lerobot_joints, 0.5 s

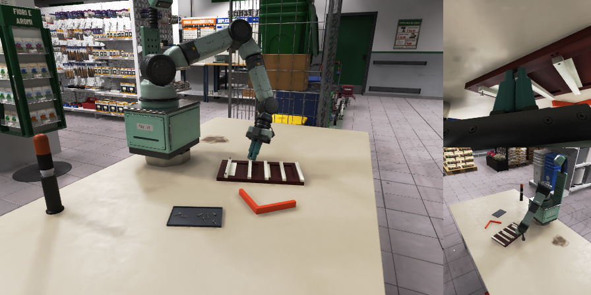R joints -51 64 -23 106 0 37 133, 353 94 33, -12 -52 -85, 99 -14 -5, 6. Camera 700 -980 450, -39 86 -32, 91 41 0
{"j1.pos": -50.9, "j2.pos": 63.8, "j3.pos": -23.4, "j4.pos": 106.0, "j5.pos": -0.4, "j6.pos": 37.3, "j7.pos": 132.8, "grip.pos": 6}

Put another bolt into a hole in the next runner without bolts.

{"j1.pos": -50.9, "j2.pos": 63.9, "j3.pos": -23.3, "j4.pos": 106.0, "j5.pos": -0.4, "j6.pos": 37.2, "j7.pos": 132.8, "grip.pos": 22}
